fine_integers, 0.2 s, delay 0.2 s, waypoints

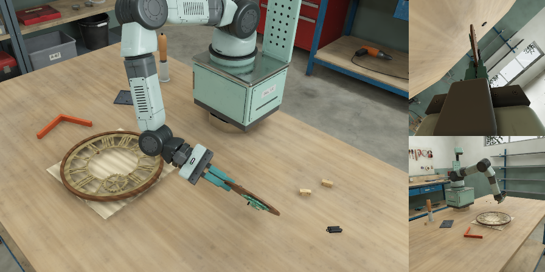R 361 282 113, -31 90 -32, -83 -9 56, 8. Camera 889 698 791, -57 -54 -62, -70 71 2
36082,28243,11340,-13637,18462,15781,790

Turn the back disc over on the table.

36082,28244,10140,-11135,21239,17305,1
